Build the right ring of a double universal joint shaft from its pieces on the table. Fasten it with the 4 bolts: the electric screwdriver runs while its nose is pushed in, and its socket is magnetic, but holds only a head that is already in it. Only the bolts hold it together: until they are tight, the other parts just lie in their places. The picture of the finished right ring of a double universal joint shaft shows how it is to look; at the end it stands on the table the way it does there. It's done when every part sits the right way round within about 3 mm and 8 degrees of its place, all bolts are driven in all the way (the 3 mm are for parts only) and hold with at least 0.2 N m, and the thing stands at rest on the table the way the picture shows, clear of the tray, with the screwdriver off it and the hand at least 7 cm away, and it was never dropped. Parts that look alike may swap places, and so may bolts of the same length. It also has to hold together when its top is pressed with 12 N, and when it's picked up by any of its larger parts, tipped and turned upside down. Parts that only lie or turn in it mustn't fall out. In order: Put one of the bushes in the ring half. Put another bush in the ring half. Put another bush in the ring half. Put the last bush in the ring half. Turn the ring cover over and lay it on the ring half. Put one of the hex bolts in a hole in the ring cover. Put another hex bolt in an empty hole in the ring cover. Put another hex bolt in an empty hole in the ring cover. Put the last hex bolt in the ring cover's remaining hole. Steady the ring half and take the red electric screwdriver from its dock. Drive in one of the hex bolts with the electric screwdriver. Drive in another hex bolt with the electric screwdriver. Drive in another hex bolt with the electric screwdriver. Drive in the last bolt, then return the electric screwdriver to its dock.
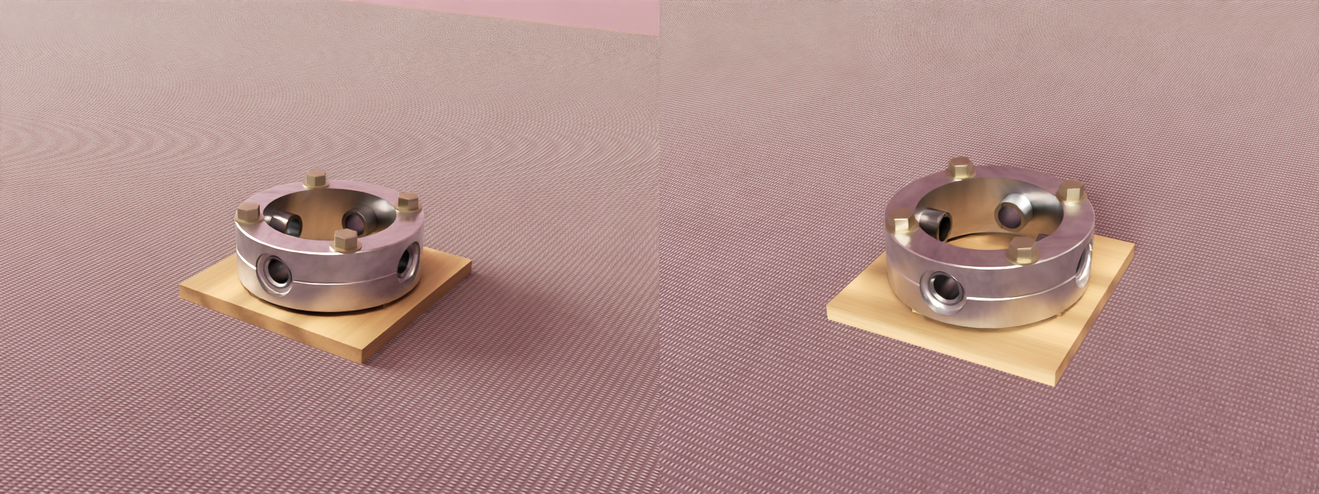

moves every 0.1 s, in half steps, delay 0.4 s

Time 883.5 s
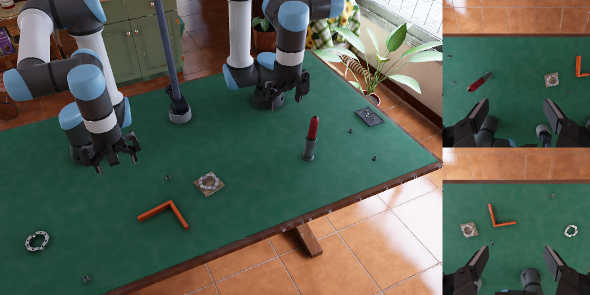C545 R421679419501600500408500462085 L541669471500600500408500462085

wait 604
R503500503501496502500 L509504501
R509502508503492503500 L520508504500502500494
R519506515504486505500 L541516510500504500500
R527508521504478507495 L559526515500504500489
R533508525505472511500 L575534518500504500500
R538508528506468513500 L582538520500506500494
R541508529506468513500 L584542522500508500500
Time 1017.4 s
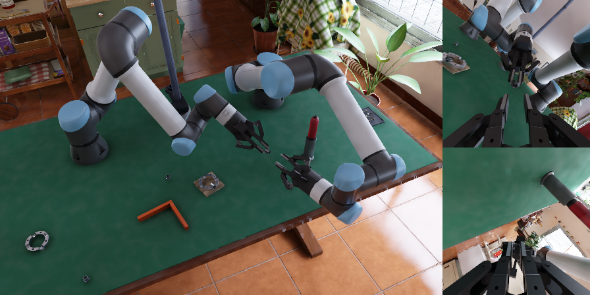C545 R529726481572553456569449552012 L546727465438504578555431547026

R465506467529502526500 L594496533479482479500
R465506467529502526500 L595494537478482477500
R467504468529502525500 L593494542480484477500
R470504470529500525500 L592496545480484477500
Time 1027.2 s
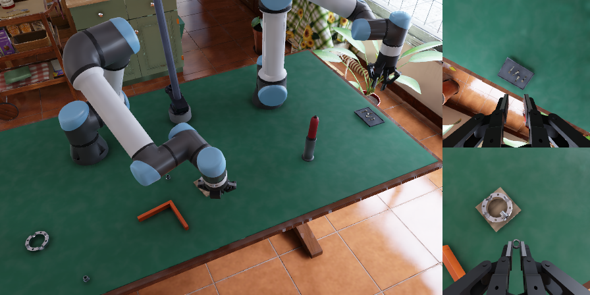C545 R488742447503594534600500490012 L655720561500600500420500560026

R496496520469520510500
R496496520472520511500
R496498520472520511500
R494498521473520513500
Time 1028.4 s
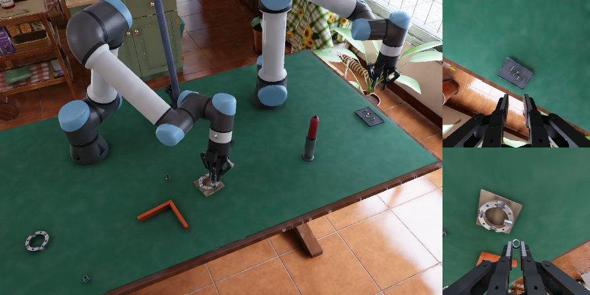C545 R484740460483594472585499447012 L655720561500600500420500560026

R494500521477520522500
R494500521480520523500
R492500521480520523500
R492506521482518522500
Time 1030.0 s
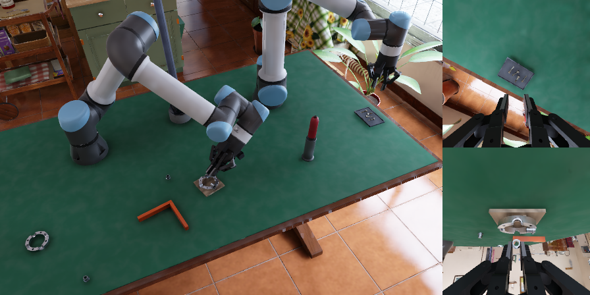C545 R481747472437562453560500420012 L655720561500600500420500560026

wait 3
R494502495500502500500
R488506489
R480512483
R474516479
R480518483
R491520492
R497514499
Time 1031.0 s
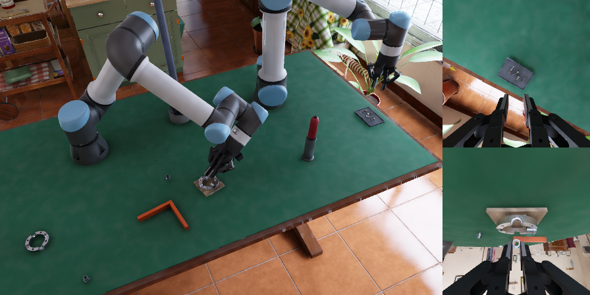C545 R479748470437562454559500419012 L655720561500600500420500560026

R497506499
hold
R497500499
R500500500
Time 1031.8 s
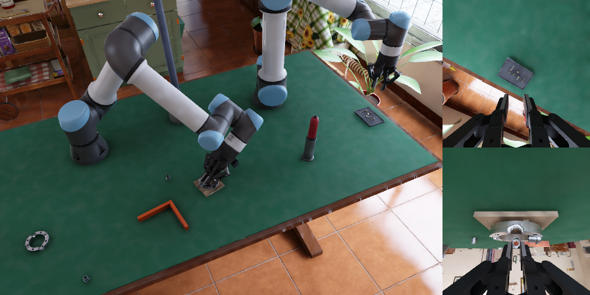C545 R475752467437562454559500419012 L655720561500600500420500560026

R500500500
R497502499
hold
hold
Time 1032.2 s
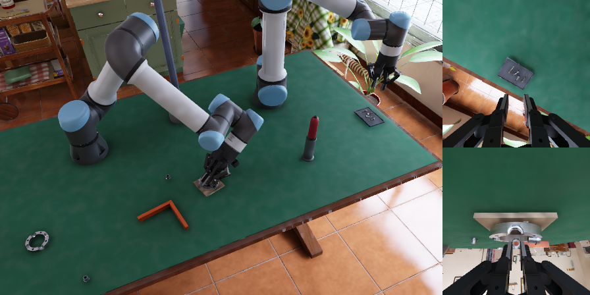C545 R475752467437562454559500419012 L655720561500600500420500560026

hold
R501502502
R503502501
hold
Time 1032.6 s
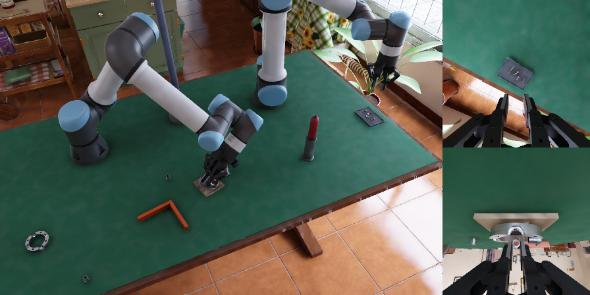C545 R475753467437562454559500419012 L655720561500600500420500560026

R500502500
hold
R499502498
hold
hold
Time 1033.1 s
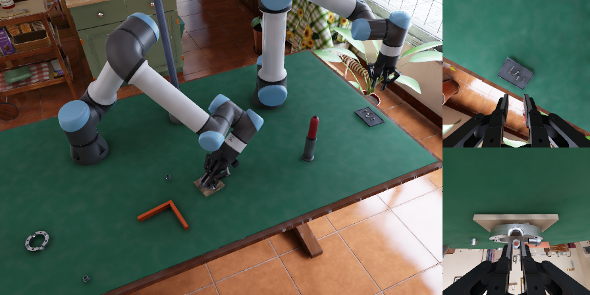C545 R475753467437562454559500419012 L655720561500600500420500560026

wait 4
R500500500500500500514
R500500500500500500504
hold
hold
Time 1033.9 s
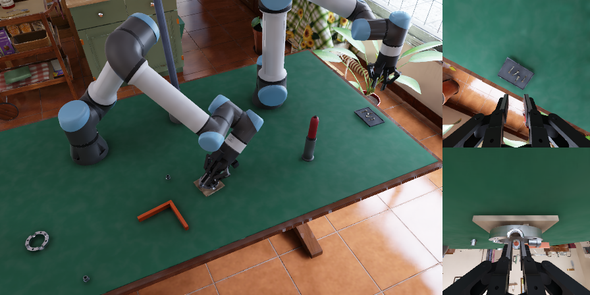C545 R475753467437562454559500419012 L655720561500600500420500560026

hold
hold
R503496501
R506488506
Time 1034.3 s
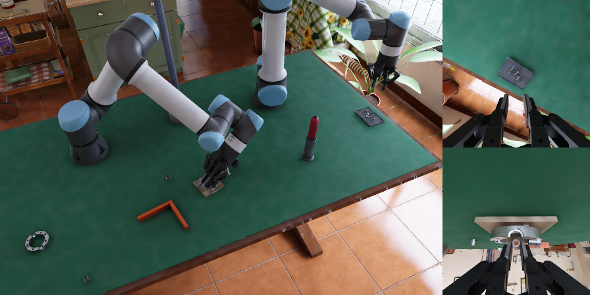C545 R475753467437562454559500419016 L655720561500600500420500560026

R514476510
R522466516
R524464518
R519472515
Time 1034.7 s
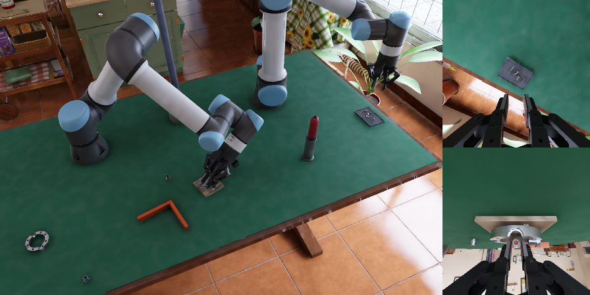C545 R476753467437562454559500419016 L655720561500600500420500560026

R511484507
hold
hold
R500500500
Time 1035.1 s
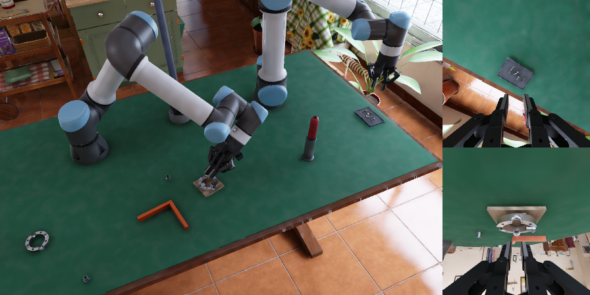C545 R480746471437562454559500419016 L655720561500600500420500560026

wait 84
R500500500500502500500
R499500503501506497500
R495498504505512494500
R491498505506518492500
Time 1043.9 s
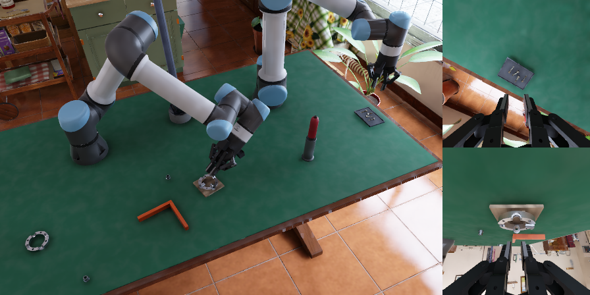C545 R481744471437562454559500419016 L655720561500600500420500560026

R489498504507524487500
R487498504506530486500
R485498505508534485500
R485498507507534483500
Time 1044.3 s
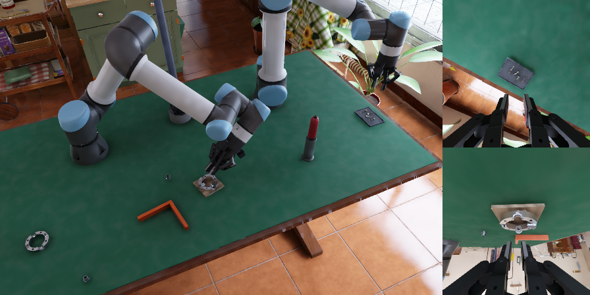C545 R480744472436565459554500416016 L655720561500600500420500560026

R485496505505534484500
R485494505505532484500
R485496505505534482500
R485496505503534482500
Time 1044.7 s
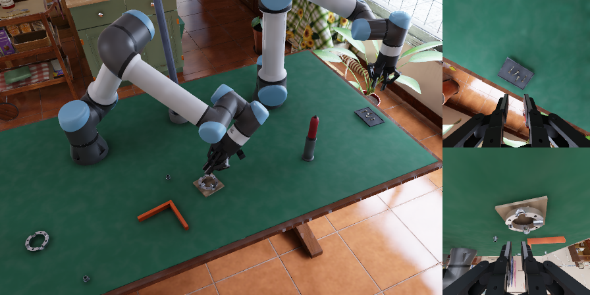C545 R477744473436573477533500406016 L655720561500600500420500560026

R485498505501532483500
R485496505500534481500
R485496507498534482500
R487494504497532482500
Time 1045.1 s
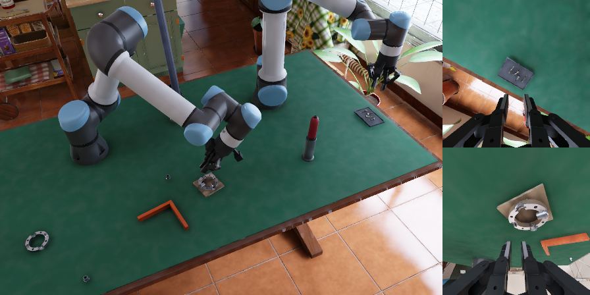C545 R474743474443582495508500400016 L655720561500600500420500560026

R487496504497532482504
R486496502497534482500
R486496502495534485500
R487494504493532483500
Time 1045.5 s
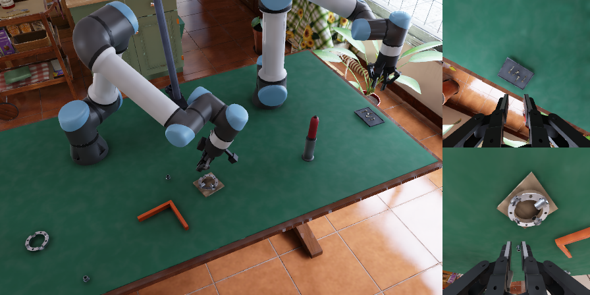C545 R471742475454589507483500401016 L655720561500600500420500560026

R485494505493532483500
R484496503491534484500
R486496502491532486500
R487496504489532487500
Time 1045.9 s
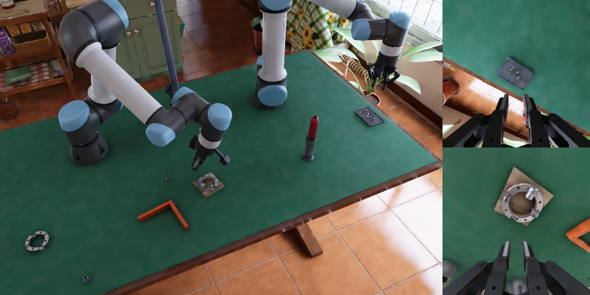C545 R468741476469594514459500409020 L655720561500600500420500560026

R487496504488534487500
R486496502488532487500
R484498503488532487500
R484500503486532490500
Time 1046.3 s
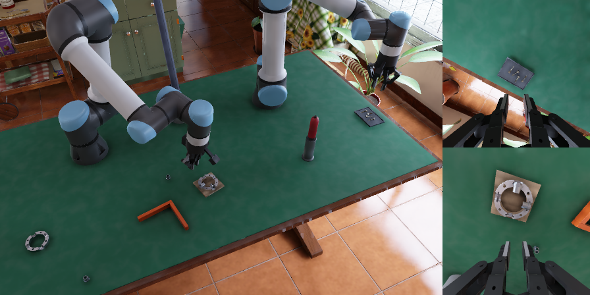C545 R464740476483598514437500422020 L655720561500600500420500560026

R484500503484532490500
R484500503485532492500
R486502502485534492500
R486502502483534493500
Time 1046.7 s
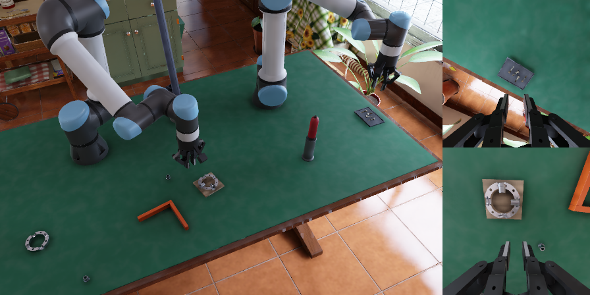C545 R461739477496600507420501440020 L655720561500600500420500560026

R484502503484532495503
R484500501484532497500
R484500503482532497500
R484502503480532498500
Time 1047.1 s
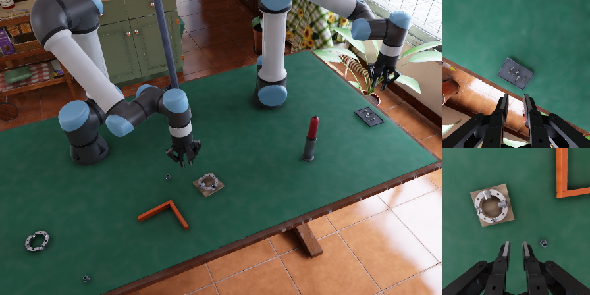C545 R458740478502600496407501463020 L655720561500600500420500560026

R484502501483532499500
R484502501483534499500
R484500501482534502500
R482500503482532503500
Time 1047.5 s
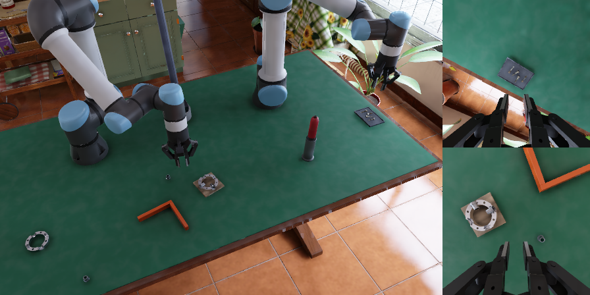C545 R454740478503598483401501487023 L655720561500600500420500560026

R482500503482532503500
R482502502483532505500
R484502501483532505500
R484500501483532507500
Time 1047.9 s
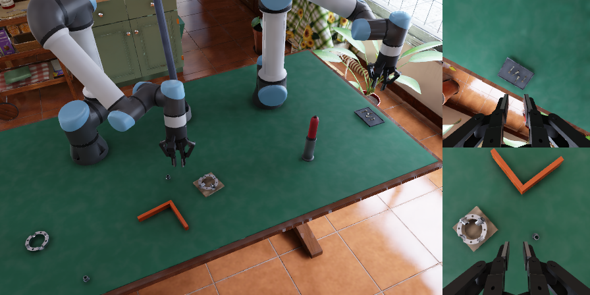C545 R451740478497595470401501513023 L655720561500600500420500560026

R482500502484534509500
R482500503486534509500
R483500505486532509500
R483500505487532511500
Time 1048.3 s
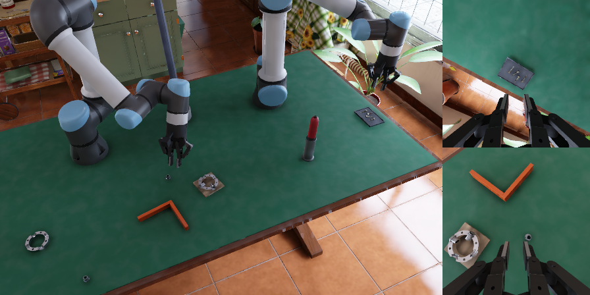C545 R447740479485590460407501537023 L655720561500600500420500560026

R487506504488530510503
R486522502490524509500
R490532501494516506500
R496532499
